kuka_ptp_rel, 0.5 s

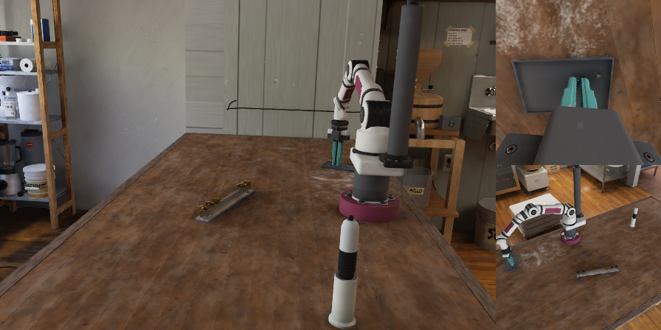R joints 86 63 62 -17 66 -167, 47 -518 19, 2 3 -100, 89 -46 0, 6. Camera 251 1308 470, 8 -96 -25, -100 -9 2

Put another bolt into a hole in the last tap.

PTP_REL {A1 -5.76, A2 -12.45, A3 18.68, A4 -1.43, A5 -12.35, A6 25.53}
GRIP(3.5)
